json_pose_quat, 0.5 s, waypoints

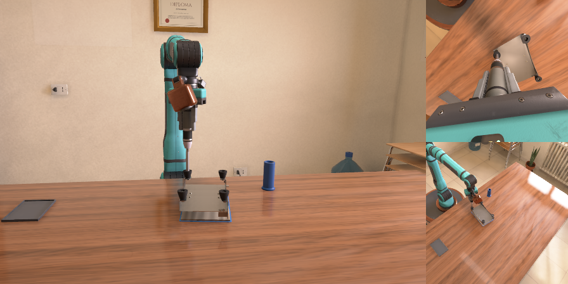R 488 -204 234, 1 0 -100, 79 61 0, 30. Base. Camera 1427 -802 418, -78 58 -21, 59 80 2
{"arm": {"position": [0.488, -0.204, 0.234], "rotation": [0.004, 0.440, 0.898, 0.000], "gripper": 0.030}, "base": [0.000, 0.000, 0.000]}

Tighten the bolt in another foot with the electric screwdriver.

{"arm": {"position": [0.488, -0.204, 0.229], "rotation": [0.003, 0.440, 0.898, -0.002], "gripper": 0.020}}
